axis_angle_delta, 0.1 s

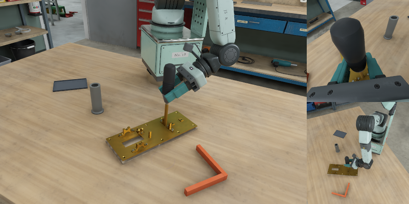R 152 381 147, 85 2 -53, 4 -100 1, 41. Camera 400 960 506, -28 -80 -53, -95 31 4

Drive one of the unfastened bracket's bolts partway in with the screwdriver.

position: 0.0 -0.1 -0.3; rotation: -0.91 0.05 -0.42 0.1; gripper: 0.1
